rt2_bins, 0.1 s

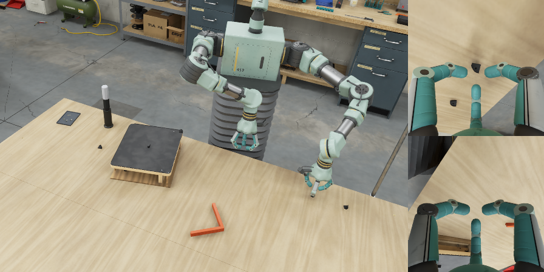R 413 14 125, 16 -1 -99, 99 -1 16, 24, tips 0 -20 132, 17 10 133, -18 10 132. L 530 338 36, 0 0 -100, -76 -65 0, 33, tips 0 25 133, 21 -12 132, -21 -12 132. Base. Camera 1699 -101 1162, -79 -4 -61, -11 99 8

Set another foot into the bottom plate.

0 128 128 128 128 128 128 211 128 128 128 128 128 128 128 128 128 128 128 125 128 128 128 196 128 128 128 128 128 128 128 128 128 128 128 128
